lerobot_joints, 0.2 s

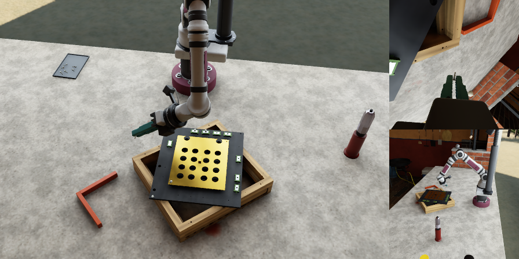R joints -11 45 103 -78 76 2, 386 -114 107, -6 -77 -63, 49 -57 66, 6. Camera 1135 169 966, -67 -10 -73, -15 99 0
{"j1.pos": -10.7, "j2.pos": 44.8, "j3.pos": 103.2, "j4.pos": -78.1, "j5.pos": 75.9, "j6.pos": 2.5, "grip.pos": 7}

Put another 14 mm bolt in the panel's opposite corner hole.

{"j1.pos": -18.8, "j2.pos": 44.9, "j3.pos": 106.1, "j4.pos": -82.1, "j5.pos": 76.9, "j6.pos": -1.8, "grip.pos": 0}
